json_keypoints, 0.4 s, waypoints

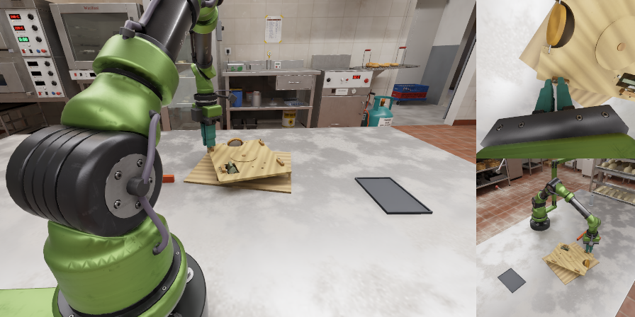R 497 -47 59, 0 0 -100, -79 -61 0, 11. Camera -174 -122 314, 90 -2 -43, -3 -100 -1
{"arm": {"points": [496.4, -47.2, 179.2, 509.3, -37.3, 59.3, 484.6, -56.6, 59.1]}}

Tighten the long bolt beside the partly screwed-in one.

{"arm": {"points": [497.4, -48.1, 178.7, 513.5, -35.8, 58.8, 482.4, -60.1, 58.7]}}
